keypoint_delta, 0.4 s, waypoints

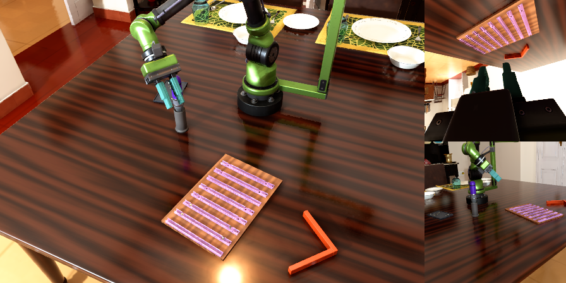R -131 587 807, 35 74 -57, 85 0 52, 26. Camera 819, -3 68 74, 100 4 0

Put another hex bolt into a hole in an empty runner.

R505458612432548572443547548
